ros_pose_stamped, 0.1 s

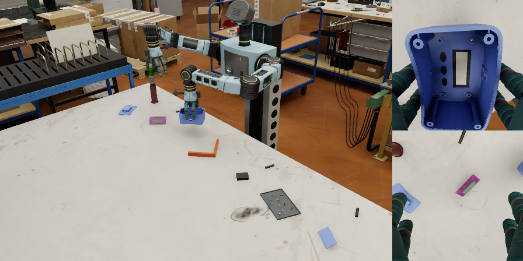R 515 -199 288, 0 0 -100, 0 100 0, 112, tips 19 -66 131, 19 66 131, -19 66 131, -19 -66 131. L 477 52 109, 0 0 -100, -73 -68 0, 75, tips 19 45 131, 19 -46 131, -19 -46 131, -19 45 131. Base. Camera 1369 1344 929, -50 -70 -51, -80 60 -6
right_pose: {position: {x: 0.5147, y: -0.1986, z: 0.2876}, orientation: {x: 0.000, y: -1.000, z: -0.001, w: 0.002}}
right_gripper: {position: 0.1117}
right_thumb: {thumb_x: 0.0186, thumb_y: -0.0658, thumb_z: 0.1312}
right_index: {index_x: 0.0186, index_y: 0.0657, index_z: 0.1312}
right_middle: {middle_x: -0.0186, middle_y: 0.0657, middle_z: 0.1312}
right_ring: {ring_x: -0.0186, ring_y: -0.0657, ring_z: 0.1312}
left_pose: {position: {x: 0.4766, y: 0.0518, z: 0.1085}, orientation: {x: -0.917, y: 0.398, z: -0.002, w: 0.000}}
left_gripper: {position: 0.0752}
left_thumb: {thumb_x: 0.0186, thumb_y: 0.0455, thumb_z: 0.1310}
left_index: {index_x: 0.0186, index_y: -0.0460, index_z: 0.1310}
left_middle: {middle_x: -0.0186, middle_y: -0.0459, middle_z: 0.1310}
left_ring: {ring_x: -0.0186, ring_y: 0.0455, ring_z: 0.1309}
base: {forward: 0.0000, left: 0.0000, turn_left: 0.000}

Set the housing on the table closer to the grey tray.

right_pose: {position: {x: 0.5147, y: -0.1988, z: 0.2876}, orientation: {x: 0.000, y: -1.000, z: -0.001, w: 0.001}}
left_pose: {position: {x: 0.4751, y: 0.0510, z: 0.1663}, orientation: {x: -0.917, y: 0.398, z: 0.000, w: 0.001}}
left_gripper: {position: 0.0603}
left_thumb: {thumb_x: 0.0186, thumb_y: 0.0287, thumb_z: 0.1301}
left_index: {index_x: 0.0186, index_y: -0.0172, index_z: 0.1280}
left_middle: {middle_x: -0.0186, middle_y: -0.0168, middle_z: 0.1278}
left_ring: {ring_x: -0.0186, ring_y: 0.0169, ring_z: 0.1278}
